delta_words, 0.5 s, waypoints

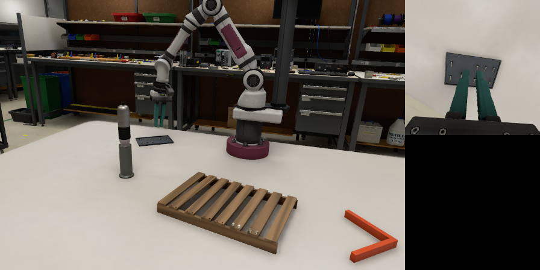R -172 340 1181, -10 99 2, -90 -8 -43, 12. Camera 428, 1 31 95, 100 -3 0

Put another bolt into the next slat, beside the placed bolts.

R right 3 down 57 away 42 tipaway 5 cw 2 tipright 3
